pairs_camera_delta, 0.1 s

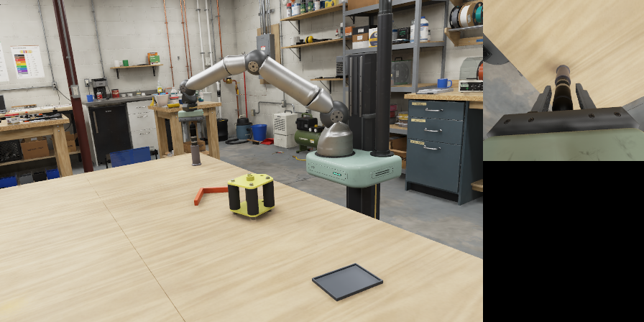R -227 -117 1702, 7 97 24, -100 7 1, 48. Base. Camera 426, -7 -97 -24

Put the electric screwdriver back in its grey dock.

position x=-1 y=-6 z=-1 | base forward=+0 left=+0 turn_left=+0.0
